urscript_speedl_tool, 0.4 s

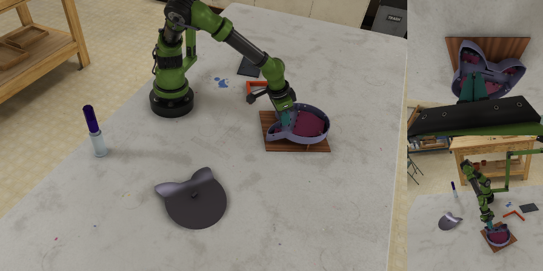R 283 727 814, 34 94 5, -19 2 98, 6. Camera 811, 1 70 71, 100 -1 0

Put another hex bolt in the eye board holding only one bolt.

speedl(in_tool([0.018, 0.003, 0.046, 0.00, 0.00, 0.00]), a=5)
rq_move(245)
